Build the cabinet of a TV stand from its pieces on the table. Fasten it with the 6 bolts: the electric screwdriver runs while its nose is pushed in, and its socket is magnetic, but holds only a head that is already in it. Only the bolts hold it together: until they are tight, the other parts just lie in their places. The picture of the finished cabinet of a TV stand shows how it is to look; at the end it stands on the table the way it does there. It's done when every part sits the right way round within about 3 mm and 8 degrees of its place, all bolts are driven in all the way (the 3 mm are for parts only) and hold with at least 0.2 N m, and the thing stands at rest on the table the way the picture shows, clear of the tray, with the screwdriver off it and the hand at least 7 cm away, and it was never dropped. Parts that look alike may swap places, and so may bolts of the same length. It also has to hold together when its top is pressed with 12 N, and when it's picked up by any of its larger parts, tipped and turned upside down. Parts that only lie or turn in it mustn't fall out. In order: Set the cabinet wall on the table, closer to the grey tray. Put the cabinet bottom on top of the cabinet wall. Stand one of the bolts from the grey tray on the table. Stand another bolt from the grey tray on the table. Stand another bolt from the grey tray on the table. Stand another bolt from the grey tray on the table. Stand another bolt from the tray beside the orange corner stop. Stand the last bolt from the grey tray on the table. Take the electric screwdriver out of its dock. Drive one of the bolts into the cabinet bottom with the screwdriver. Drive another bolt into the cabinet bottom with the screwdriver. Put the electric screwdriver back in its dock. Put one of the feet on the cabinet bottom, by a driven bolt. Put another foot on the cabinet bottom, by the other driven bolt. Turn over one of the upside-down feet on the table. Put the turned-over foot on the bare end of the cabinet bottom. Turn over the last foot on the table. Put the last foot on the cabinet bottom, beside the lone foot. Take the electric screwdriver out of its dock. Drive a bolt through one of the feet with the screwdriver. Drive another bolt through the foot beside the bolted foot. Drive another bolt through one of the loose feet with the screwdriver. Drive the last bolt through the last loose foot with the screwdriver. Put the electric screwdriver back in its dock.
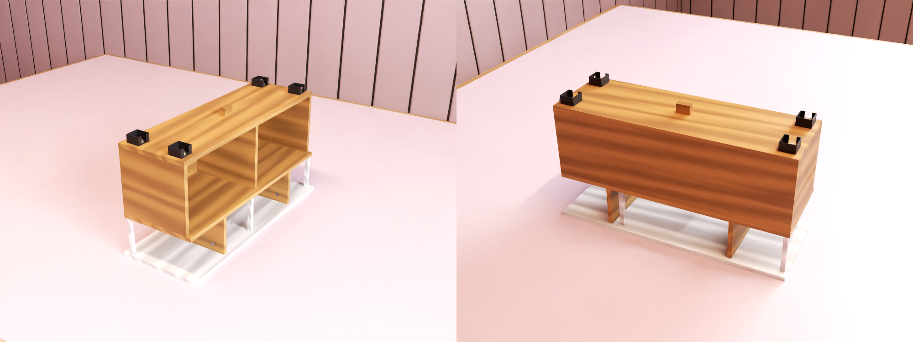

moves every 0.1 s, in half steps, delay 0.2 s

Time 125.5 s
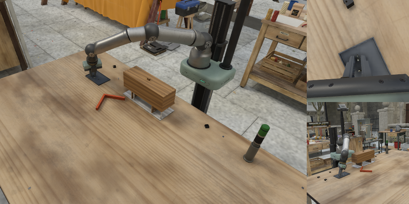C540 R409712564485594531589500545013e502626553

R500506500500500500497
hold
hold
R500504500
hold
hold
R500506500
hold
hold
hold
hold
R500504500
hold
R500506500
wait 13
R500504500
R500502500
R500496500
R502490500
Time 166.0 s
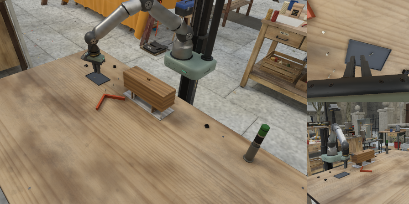C540 R421695548501600504406500533012e492595580

R491506507484438500500
R491508505484440500500
R491510505484440498500
R491510507486438496500
R493508507487438494500
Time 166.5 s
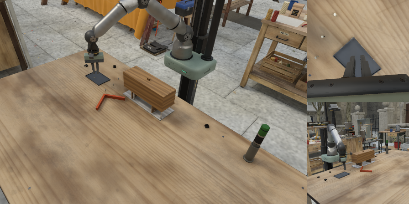C540 R419698550503599489403500475012e487595592

R495506507487440492500
R495508509487440490500
R495508509489440490500
R494508511491438491500
R494508513495438491500
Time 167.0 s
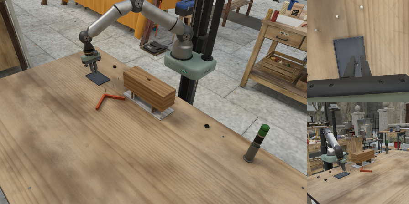C540 R417700552519597483434500425012e478604601

R494508513497438491500
R494508511499438494500
R492508513501440496500
R490508513500444498500
R492506511500454500500
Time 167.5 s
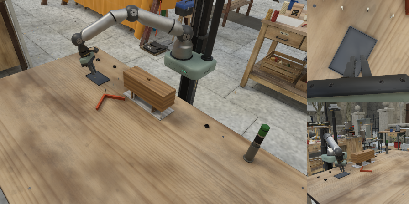C540 R415702556533594496488500401012e472618600

R495506509500464500500
R495504507500474500500
R495504503500484500500
hold
R500500500500498500500
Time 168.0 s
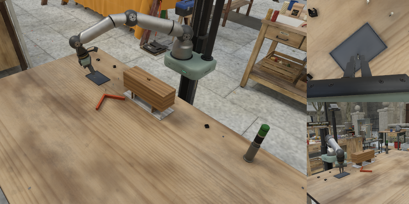C540 R413704559533594508523500403012e471624596

hold
hold
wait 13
R500514500500502500500
R500540500500504500500
R500548500
